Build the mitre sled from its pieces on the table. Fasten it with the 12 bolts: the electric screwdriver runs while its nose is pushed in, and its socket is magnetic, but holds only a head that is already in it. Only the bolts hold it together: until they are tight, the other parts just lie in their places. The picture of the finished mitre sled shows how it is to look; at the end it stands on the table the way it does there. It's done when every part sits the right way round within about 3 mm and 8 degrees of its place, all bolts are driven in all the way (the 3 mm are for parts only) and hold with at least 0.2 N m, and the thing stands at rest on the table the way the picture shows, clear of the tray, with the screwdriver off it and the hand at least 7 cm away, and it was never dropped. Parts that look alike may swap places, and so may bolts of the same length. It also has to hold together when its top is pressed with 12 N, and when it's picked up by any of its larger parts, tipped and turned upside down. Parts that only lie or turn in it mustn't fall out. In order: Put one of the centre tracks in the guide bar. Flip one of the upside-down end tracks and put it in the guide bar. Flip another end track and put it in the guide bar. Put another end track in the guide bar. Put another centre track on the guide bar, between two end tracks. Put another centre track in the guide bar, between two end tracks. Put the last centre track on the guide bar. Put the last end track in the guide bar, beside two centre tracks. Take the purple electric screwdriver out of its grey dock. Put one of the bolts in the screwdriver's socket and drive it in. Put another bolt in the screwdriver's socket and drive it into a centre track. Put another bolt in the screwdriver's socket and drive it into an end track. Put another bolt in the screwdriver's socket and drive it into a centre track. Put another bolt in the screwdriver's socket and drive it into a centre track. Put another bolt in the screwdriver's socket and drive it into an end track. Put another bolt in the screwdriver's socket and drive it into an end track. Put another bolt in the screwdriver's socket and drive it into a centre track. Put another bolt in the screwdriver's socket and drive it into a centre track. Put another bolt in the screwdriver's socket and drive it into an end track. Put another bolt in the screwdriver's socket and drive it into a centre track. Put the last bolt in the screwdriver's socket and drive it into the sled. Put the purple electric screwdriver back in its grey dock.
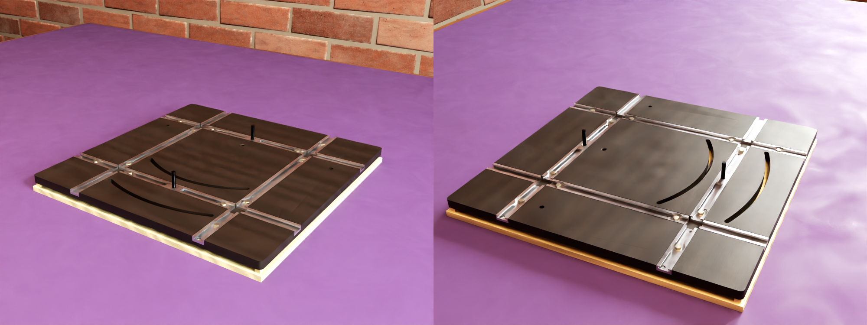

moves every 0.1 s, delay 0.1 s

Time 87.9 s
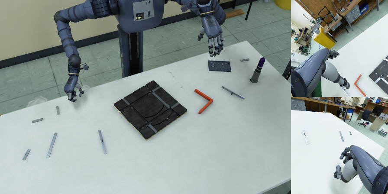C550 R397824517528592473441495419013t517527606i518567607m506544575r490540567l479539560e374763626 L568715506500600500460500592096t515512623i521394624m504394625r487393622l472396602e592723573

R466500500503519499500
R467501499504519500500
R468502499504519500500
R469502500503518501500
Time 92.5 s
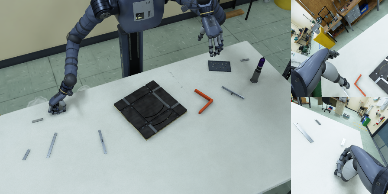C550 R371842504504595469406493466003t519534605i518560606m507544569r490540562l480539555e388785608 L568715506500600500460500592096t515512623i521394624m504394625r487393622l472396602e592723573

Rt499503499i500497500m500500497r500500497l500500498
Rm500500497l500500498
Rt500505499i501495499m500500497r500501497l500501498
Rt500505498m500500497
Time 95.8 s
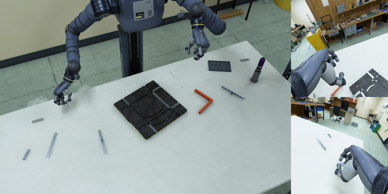C550 R387819505515587453416486448003t518535606i519559607m507545563r490543556l478541551e385778621 L552738508467589468455515588021t516480607i517431608m506457574r490460566l478461560e599755589

R532498502489486496500 L479544502489501516500e494549533
R532500502489487495500 L479543501489501515500
R533501502489486494500 L481544500490501515500t500497500
R532501502489486493500 L481543500491502516500
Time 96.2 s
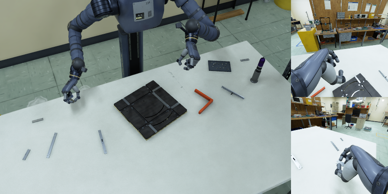C550 R401818505531578445427482434003t518535606i519559607m507545563r489543556l478541551e389779628 L542756508448573455452518586017t517477607i517433608m506457574r490460566l478461560e594776604

R532502502490486493500 L482542500491502516500t500496500
R532502502491487492500 L482541500491502516500t500500499i500502499
R531502501492487492500 L483541500491502517500t500499500i500500499
R530501500492486491500 L485540502492502517500
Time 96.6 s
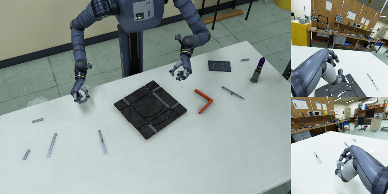C550 R416818506550565443439479424003t518535606i519559607m507545563r489543556l478541551e390779630 L533773507431552449450518585013t517473606i517434608m506457574r490460566l478461560e585790620

R531499500493486490500 L487538504492503517500i500499500
R531497501494486490500 L488534504493503517500
R531494501494486490500 L491532505493503517500
R532493500495486490500 L492531506494504517500
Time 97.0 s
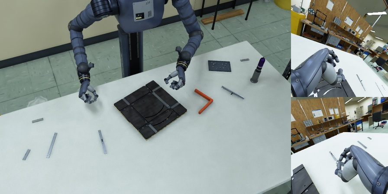C550 R431817507570551449453479414003t518535606i519559607m507545563r489543556l478541551e386778625 L527788509419527448450514585012t517473607i517433607m506457574r490460566l478461560e580795629

R533492499496486489500 L494529506495504517500
R533490499496486489500 L497525506495504517500
R532490499497486489500 L498523507495504517500
R532490499498487488500e493501474 L501520508496505518500e508492488
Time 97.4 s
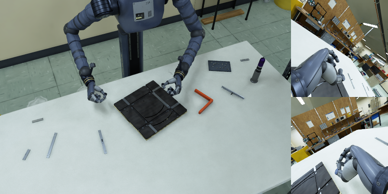C550 R446812507586535463468479407002t518535606i519559607m507545563r489543556l478541551e381777615 L524800512412501452452509587012t517473607i517433607m506457574r490460566l478461560e586791627

R532490499499487488500 L502516509497505518500
R532490499499486489500 L503513509497505516500
R532491499500486489500 L503509509497505514500
R533491499501486488500e500504467 L503506507498504510500
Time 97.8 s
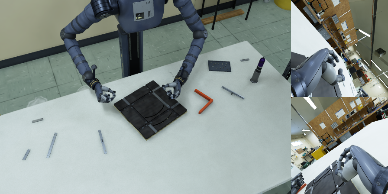C550 R460808507596518481484482403002t518535606i519559607m507545563r489543556l478541551e379778602 L525806516412476459457502590012t517473607i517433607m506457574r490460566l478461560e586790623

R533491498502486488500 L501504504499502506500
R533491498503486489500 L500501502500501503500
R534490498504486490500 L500500501
R534490498504487490500 L499500500
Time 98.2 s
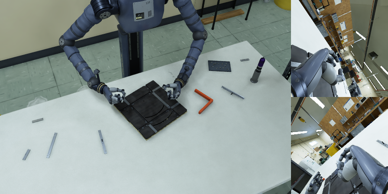C550 R475803508600501502502487401002t518535606i519559607m507545563r489543556l478541551e381780586 L526807518413469462460500592012t517473607i517433607m506457574r490460566l478461560e586790622

R534491499505487490500 L496499498
R534491499506486490500t501506498e516507469 L490497496
R534490499506486490500 L482494493
R534490499506487491500 L476492491
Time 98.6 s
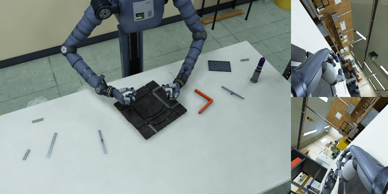C550 R490798508596484522521493402002t518535606i519559607m507545563r489543556l478541551e389784573 L523806516413469462460500592012t517473607i517433607m506457574r490460566l478461560e583791621

R533491499507487492500t501506497 L474491489
R530492500507488494500 L477491490
R521495500505492496500 L484493493
R511497501502496498500 L490496496
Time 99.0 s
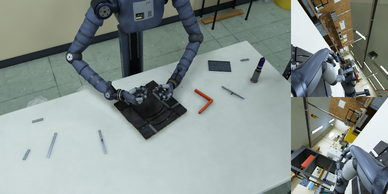C550 R503794508588471536538499407002t518535607i519559607m507545563r489543556l478541551e397785562 L513802512413469462460500592012t517473607i517433607m506457574r490460566l478461560e578794617

R504499501
R501499500i500495498
hold
hold
